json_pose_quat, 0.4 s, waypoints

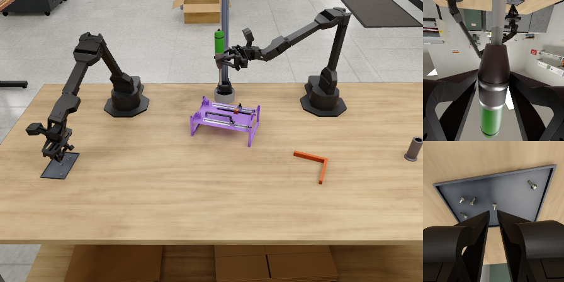R 483 -648 33, -6 -26 -96, 98 -18 -1, 11. L 181 -33 304, 23 -97 4, 97 24 4, 36. Camera 1519 -42 956, -78 -1 -63, -1 100 -1
{"right": {"position": [0.483, -0.648, 0.033], "rotation": [0.080, 0.761, 0.635, -0.107], "gripper": 0.011}, "left": {"position": [0.181, -0.033, 0.304], "rotation": [0.577, 0.439, 0.534, -0.436], "gripper": 0.036}}

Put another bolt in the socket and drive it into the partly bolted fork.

{"right": {"position": [0.482, -0.650, 0.028], "rotation": [0.046, 0.765, 0.639, -0.071]}, "left": {"rotation": [0.576, 0.439, 0.535, -0.435], "gripper": 0.026}}
